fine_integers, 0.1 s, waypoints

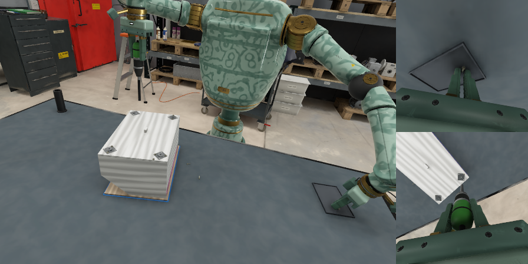R 467 -220 384, 0 0 -100, 0 -100 0, 34. L 333 568 18, -12 -34 -93, 94 -34 0, 8. Base. Camera 1068 385 574, -76 -41 -51, -52 85 10
46696,-22007,38430,31393,46,7,3439,33256,56803,1777,23774,16591,-4385,824,0,0,0

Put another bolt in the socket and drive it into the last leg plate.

46619,-21944,38629,31390,48,14,2487,33196,56817,1695,23784,16618,-4334,24,-6,29,-10
